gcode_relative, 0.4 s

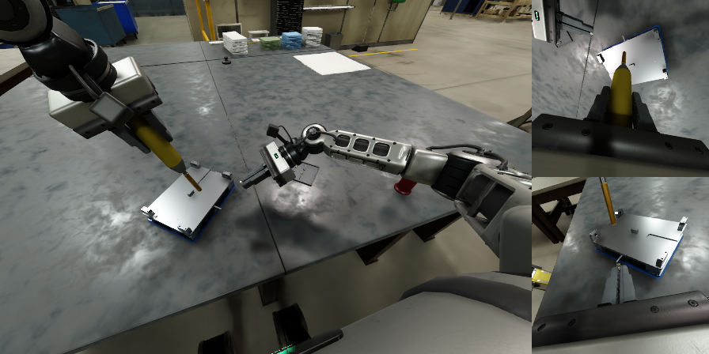R 443 -77 85, 0 88 -47, 100 0 0, 2. L 443 80 257, 29 -18 -94, -17 96 -24, 34. Base. Head -18 47. Camera 116 -25 456, 65 -21 -73, -31 -95 0

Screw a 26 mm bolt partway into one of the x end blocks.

T1 G91 G1 X0.0 Y0.0 Z0.0 A0.0 B0.0 C0.0 S0.0
T2 G91 G1 X-0.3 Y-59.7 Z1.5 A-10.0 B0.1 C0.0 S0.0
